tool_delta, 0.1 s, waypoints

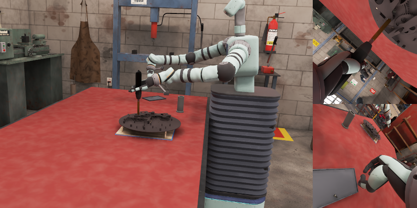R -21 408 2085, 0 100 0, -17 0 -99, 1, tips 15 29 90, 16 49 92, 6 36 62. L -99 303 1443, -63 17 -76, 72 -24 -65, 0, tips 20 -58 97, 16 -61 105, 4 -32 102. Base. Camera 501, 1 25 97, 100 -5 0

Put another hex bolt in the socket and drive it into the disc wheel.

R500500500500500500501t500500500i500500500m500501500 L500500500500500501500t502485489i500513497m500502499 B500499500
